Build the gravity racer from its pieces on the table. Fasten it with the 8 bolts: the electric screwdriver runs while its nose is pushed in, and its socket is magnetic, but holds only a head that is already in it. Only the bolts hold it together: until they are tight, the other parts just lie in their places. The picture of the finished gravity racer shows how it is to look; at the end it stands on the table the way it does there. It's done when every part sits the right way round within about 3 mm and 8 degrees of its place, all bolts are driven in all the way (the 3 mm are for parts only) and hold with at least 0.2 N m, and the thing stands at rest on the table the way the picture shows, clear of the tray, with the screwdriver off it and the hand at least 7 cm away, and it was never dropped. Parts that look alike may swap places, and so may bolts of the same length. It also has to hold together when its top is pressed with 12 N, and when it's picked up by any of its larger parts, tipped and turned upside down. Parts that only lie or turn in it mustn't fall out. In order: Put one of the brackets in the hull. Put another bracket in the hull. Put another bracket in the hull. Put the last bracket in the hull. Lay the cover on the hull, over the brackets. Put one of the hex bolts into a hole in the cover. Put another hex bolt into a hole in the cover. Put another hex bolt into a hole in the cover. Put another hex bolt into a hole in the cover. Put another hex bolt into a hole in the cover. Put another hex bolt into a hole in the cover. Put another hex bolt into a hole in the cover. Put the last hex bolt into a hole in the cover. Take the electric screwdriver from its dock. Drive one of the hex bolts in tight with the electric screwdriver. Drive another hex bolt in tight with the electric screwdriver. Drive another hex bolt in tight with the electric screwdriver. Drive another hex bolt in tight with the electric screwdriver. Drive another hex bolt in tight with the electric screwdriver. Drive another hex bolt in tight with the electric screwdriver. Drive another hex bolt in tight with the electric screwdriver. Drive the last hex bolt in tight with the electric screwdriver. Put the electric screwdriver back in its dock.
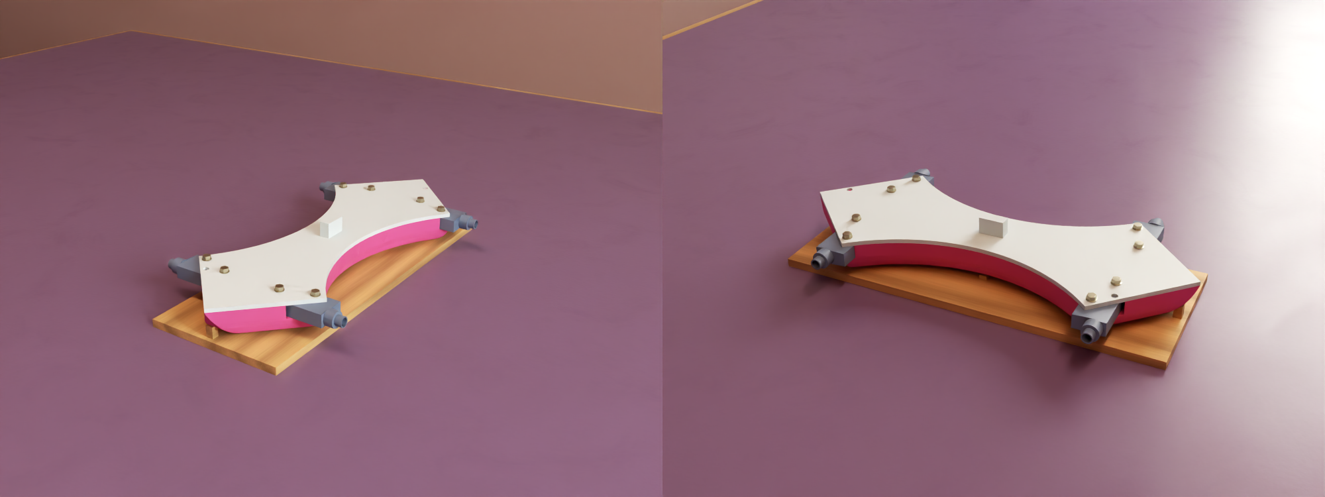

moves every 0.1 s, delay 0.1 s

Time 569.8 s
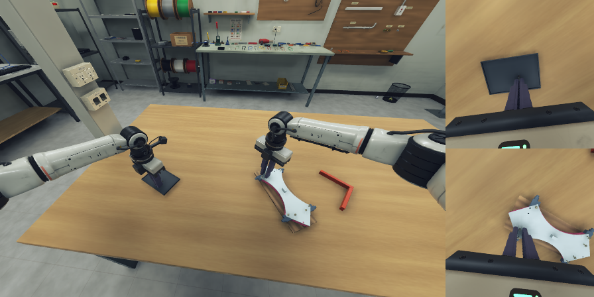C544 R548634348500600499566500425013e595550294 L432643340500600501585501447002e390559280 E500544

hold
hold
hold
hold
hold
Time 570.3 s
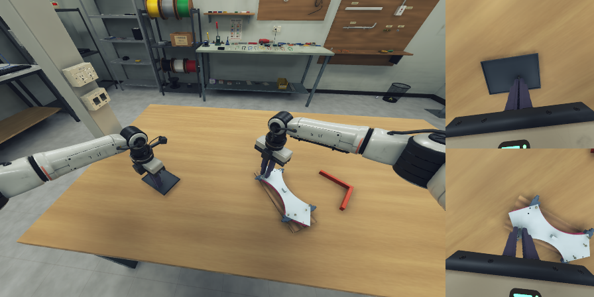C544 R548634348500600499566500425013e595550294 L432643340500600501585501447002e390559280 E500544

hold
hold
hold
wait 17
R500499501 L498503501
R500495501 L498499501
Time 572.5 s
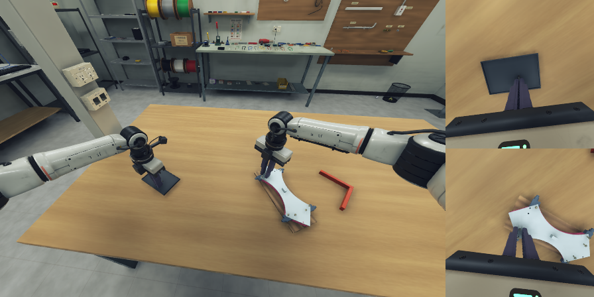C544 R548634348500600499566500425013e595550294 L432643340500600501585501447002e390559280 E500544

R498488500499500502503 L501491500501501499500
R493479498497500506500 L506479498500504496500
R485474496495500511500 L515472497500507493500
R474474493492500516500 L526473497501510489500
R464477490490500520500 L536479497501512487500
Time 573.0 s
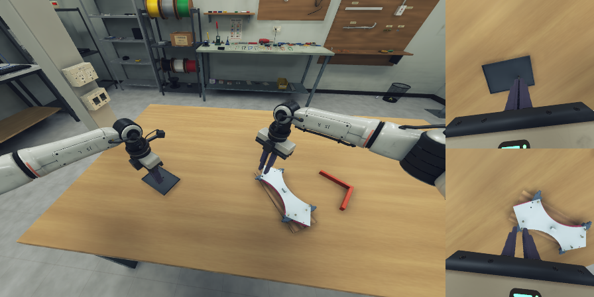C544 R543624347487599494565503424016e597548293 L436633340508600502581495441002e388556279 E500544

R457483489489501521500 L544486496501513486500
R453488489488501522500 L549491494502513486500
R452490488488500522500 L549493494503513486500
R454493487489500521500 L548494495504512485500
R457498488491500519500 L549494494505512485500
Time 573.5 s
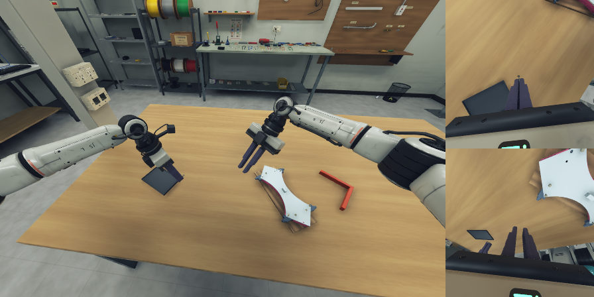C544 R518616340450582474561513422016e592554295 L461626337534594501560480423002e389558280 E500544

R464503490493500515500 L548494495506512485500
R475505492495501510500 L548495495506512485500
R486505495497501505500 L547497495506511486500
R495503498 L545499494506509488500
L538500496505507490500
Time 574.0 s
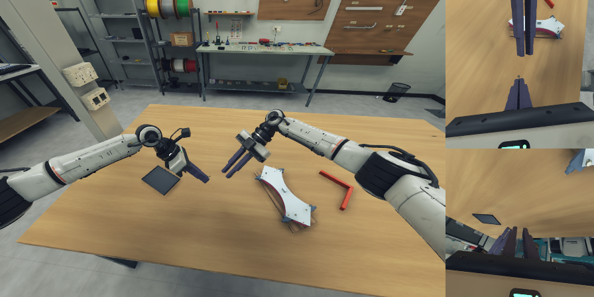C544 R504618336434567466558516420016e585562295 L488624334558582500534476409002e395565281 E500544

L526502498504504493500
L515503499502502496500
hold
hold
hold
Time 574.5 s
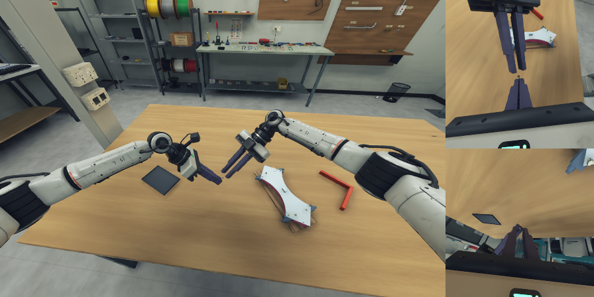C544 R504618336434568466558516420016e585563295 L498625333565576500527477406002e399570282 E500544

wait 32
R498501499500500501500
R496502498500500502500
R494504496499500502500
R493505495
R494505496499501501500
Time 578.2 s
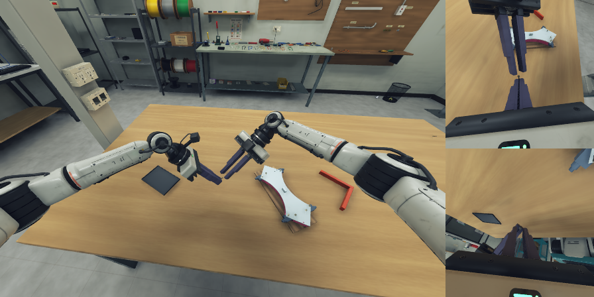C544 R502619335433566466558517420016e585564294 L498625333565576500527477406002e399570282 E500544

R496504497
hold
hold
R500500500500500500484
hold
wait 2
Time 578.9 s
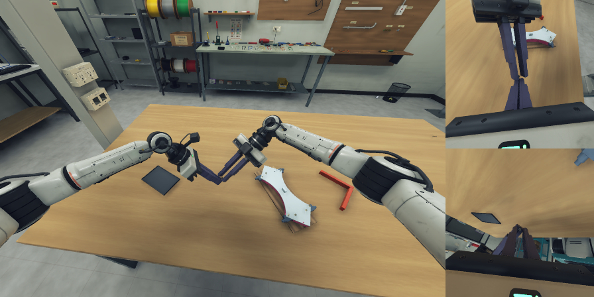C544 R500620334432565466557517419016e585565294 L498625333565576500527477406002e399570282 E500544

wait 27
L500500500500500500514
L500500500500500500512
hold
hold
hold
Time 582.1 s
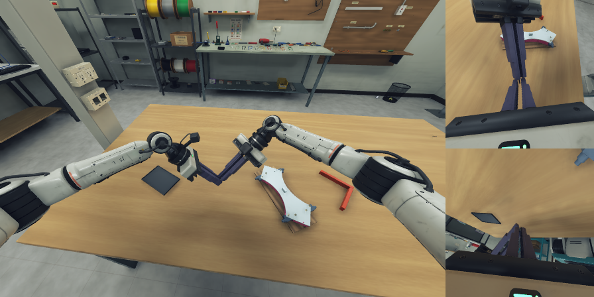C544 R500620334432565466557517419006e585565294 L498625333565576500527477406015e399570282 E500544

hold
hold
R503501501 L499498500
R508503502501500499500 L496495500
R520505505503500495500 L488489499500500502500
R533508509505499490500 L479483499500500504500
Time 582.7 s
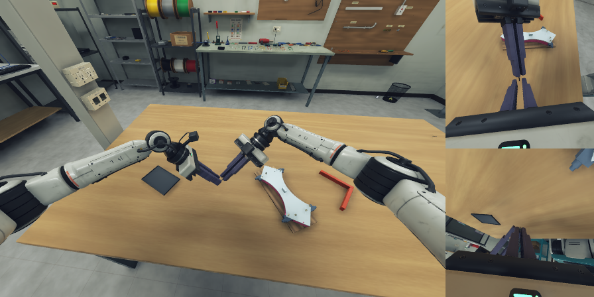C544 R503621334433566467557517420006e586565294 L497623332565576500527477406014e399569282 E500544

R544507512507499486500 L468482500500500507500
R550506514509500482500 L459484499500500511500e483476497
R552502515511500479500 L453489498500500513500
R552498515511499478500 L450495497500500514500
R553496517511499478500 L447500497499500515500
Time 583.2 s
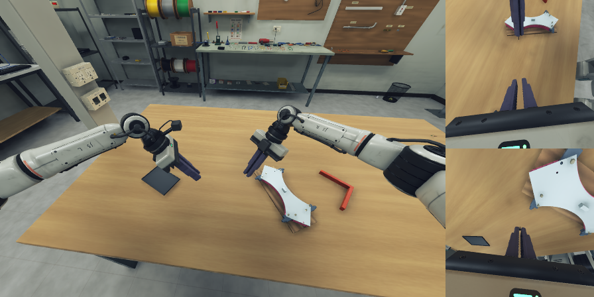C544 R532623342462591481563510423006e597554292 L472615332547588501532484406014e388557278 E500544

R554495518511500478500 L446502496499501515500
R550499516510500480500 L447503495499501515500
R542505514509500482500 L448503494500500515500
R530511511507500486500 L448503494500500515500
R517512507504500492500 L447502495500500515500
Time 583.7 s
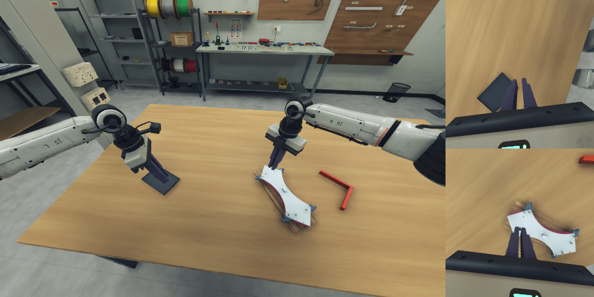C544 R556624351496600498565501424006e601547291 L443616329521598501535493406014e380551272 E500544

R507509504502499496500 L448502496499500514500
L450501497499500512500
R500500500500500500500 L460500497500500509500
L474500497500500506500
R500500500 L487500499
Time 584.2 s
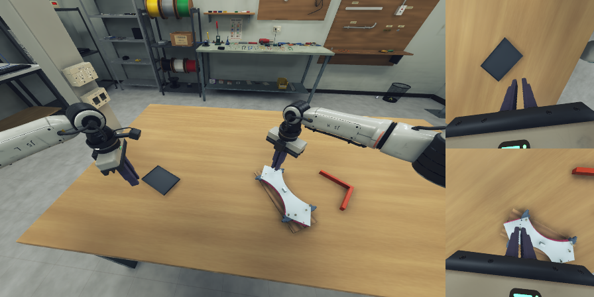C544 R558626351499600500566500424006e601547291 L420616327502600500535500406014e376548266 E500544

L495500500
hold
hold
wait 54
R501502500
R502504501
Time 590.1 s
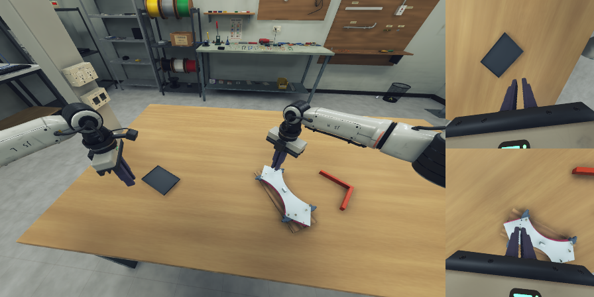C544 R558627352499600500566501424006e601547291 L418616327501600500535500406014e375548265 E500544

R503506502
R502506502
R501504501
hold
hold
